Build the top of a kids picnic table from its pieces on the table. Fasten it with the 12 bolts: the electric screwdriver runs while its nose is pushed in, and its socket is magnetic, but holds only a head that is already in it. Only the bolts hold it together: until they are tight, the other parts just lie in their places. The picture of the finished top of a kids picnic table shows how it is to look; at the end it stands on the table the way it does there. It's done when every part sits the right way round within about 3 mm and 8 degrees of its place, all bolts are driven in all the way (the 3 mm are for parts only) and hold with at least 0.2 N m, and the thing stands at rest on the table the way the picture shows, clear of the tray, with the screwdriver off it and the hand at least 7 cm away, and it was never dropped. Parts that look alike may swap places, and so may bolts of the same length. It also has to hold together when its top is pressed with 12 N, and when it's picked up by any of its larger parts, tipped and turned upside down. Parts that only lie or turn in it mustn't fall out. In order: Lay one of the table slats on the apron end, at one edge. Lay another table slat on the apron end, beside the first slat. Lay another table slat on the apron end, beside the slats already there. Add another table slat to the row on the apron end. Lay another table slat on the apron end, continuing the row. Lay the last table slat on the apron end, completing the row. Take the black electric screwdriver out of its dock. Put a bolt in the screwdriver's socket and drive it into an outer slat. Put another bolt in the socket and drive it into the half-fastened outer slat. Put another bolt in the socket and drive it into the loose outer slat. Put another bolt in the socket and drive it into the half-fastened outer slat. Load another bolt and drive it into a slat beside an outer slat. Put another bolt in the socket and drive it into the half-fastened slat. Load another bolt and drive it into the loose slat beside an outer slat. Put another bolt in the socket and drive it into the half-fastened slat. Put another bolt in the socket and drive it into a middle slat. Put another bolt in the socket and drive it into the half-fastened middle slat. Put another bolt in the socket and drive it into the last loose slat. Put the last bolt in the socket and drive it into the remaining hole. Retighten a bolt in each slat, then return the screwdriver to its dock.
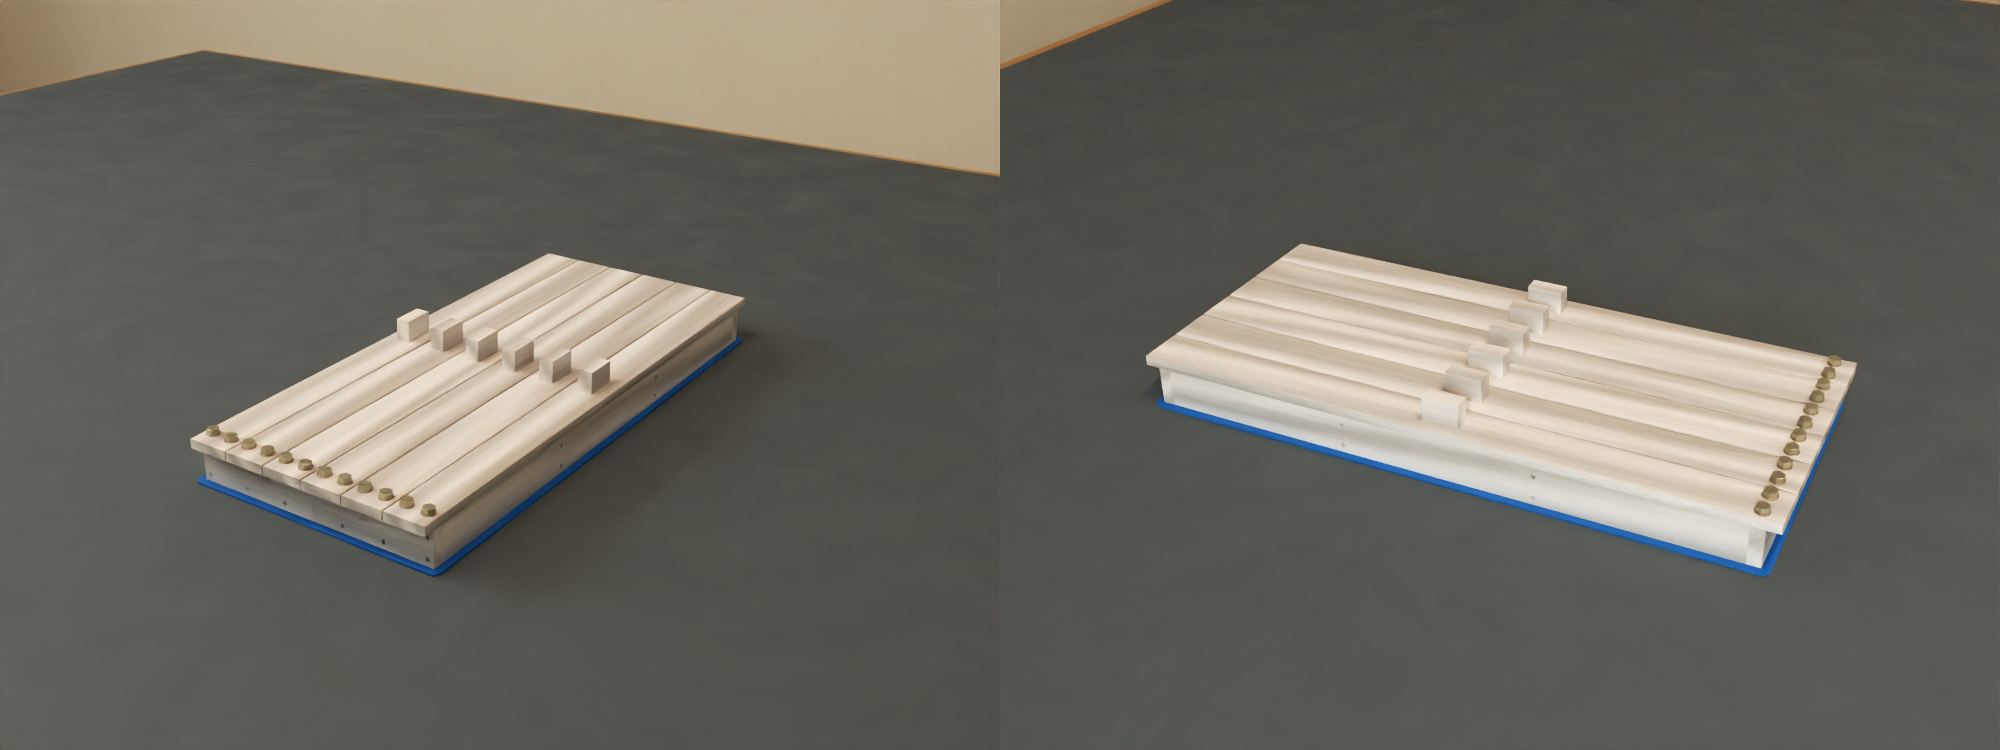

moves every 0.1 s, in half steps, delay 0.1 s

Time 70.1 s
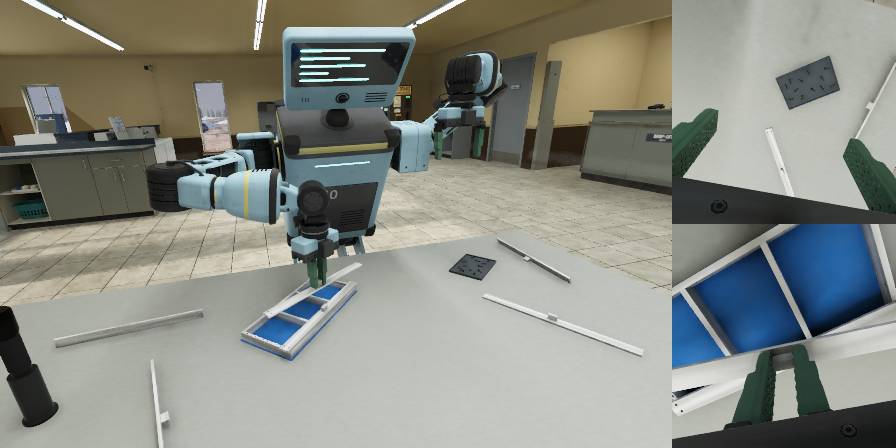C519 R484597428500600500568500574017e408533429 L584532480500600500597500523110e628485542

R461518492498468501500
R474524494500478500500
R486526496500490500500
R496518497
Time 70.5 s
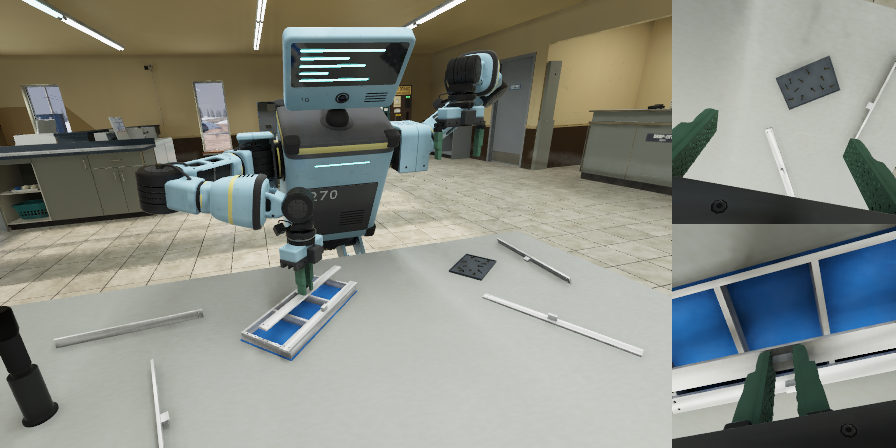C519 R477601427500600500552500586017e401534432 L584532480500600500597500523110e628485543

R500508500
hold
hold
hold
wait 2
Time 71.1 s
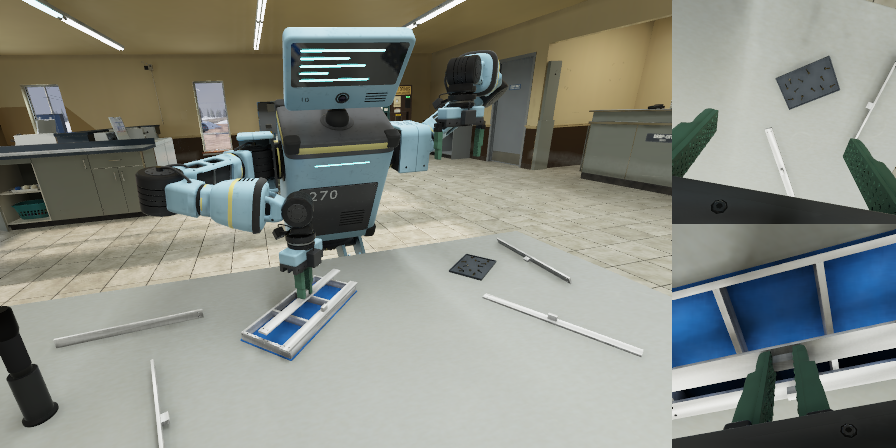C519 R476603427500600500552500586017e401535432 L584532480500600500597500523110e628485542

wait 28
R505504497
R513510490
R522518485498500501500
R526522485
R521520488498500501500
